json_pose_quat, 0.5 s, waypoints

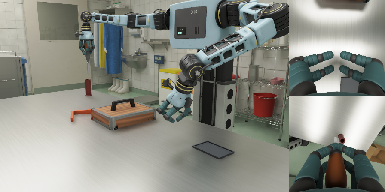R 335 -651 290, 1 -2 -100, 32 -95 2, 0, tips 21 -3 129, 19 6 130, -19 6 130, -19 -4 129. L 462 220 81, 0 -41 -91, -100 1 0, 12, tips 19 14 109, 19 -14 109, -19 -14 109, -19 14 109. Base. Camera 1093 836 366, -62 -75 -22, -77 64 -1
{"right": {"position": [0.335, -0.651, 0.290], "rotation": [0.009, 0.987, 0.163, 0.002], "gripper": 0.000, "thumb": [0.021, -0.003, 0.129], "index": [0.019, 0.006, 0.130], "middle": [-0.019, 0.006, 0.130], "ring": [-0.019, -0.004, 0.129]}, "left": {"position": [0.462, 0.220, 0.081], "rotation": [0.151, 0.689, -0.693, 0.149], "gripper": 0.012, "thumb": [0.019, 0.014, 0.109], "index": [0.019, -0.014, 0.109], "middle": [-0.019, -0.014, 0.109], "ring": [-0.019, 0.014, 0.109]}, "base": [0.000, 0.000, 0.000]}

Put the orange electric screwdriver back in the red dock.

{"right": {"position": [0.322, -0.697, 0.269], "rotation": [0.015, 0.991, 0.135, 0.001], "thumb": [0.018, 0.019, 0.114], "index": [0.019, -0.026, 0.105], "middle": [-0.019, -0.027, 0.105], "ring": [-0.019, 0.026, 0.106]}, "left": {"rotation": [0.151, 0.688, -0.693, 0.150], "index": [0.019, -0.015, 0.109]}}
